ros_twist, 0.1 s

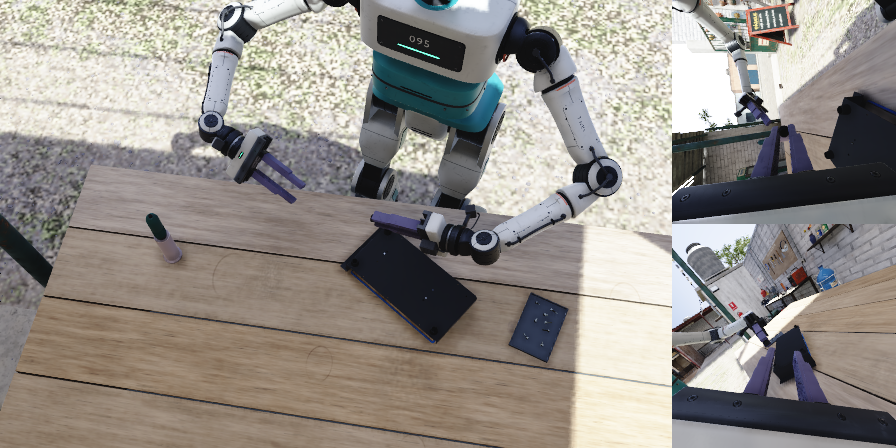R 476 -161 187, 19 96 -19, 69 -27 -68, 33. L 451 48 169, 1 -97 -26, -9 26 -96, 16. Base. Camera 1160 348 1661, -39 -23 -89, -44 90 -4

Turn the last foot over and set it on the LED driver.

right_twist: {linear: {x: 0.120, y: -0.196, z: 0.029}, angular: {x: -0.65, y: -0.02, z: -0.73}}
right_gripper: {position: 0.036}
left_twist: {linear: {x: 0.034, y: 0.207, z: -0.021}, angular: {x: 1.01, y: 0.31, z: 0.14}}
left_gripper: {position: 0.000}
cmd_vel: {linear: {x: 0.000, y: 0.000}, angular: {z: 0.00}}
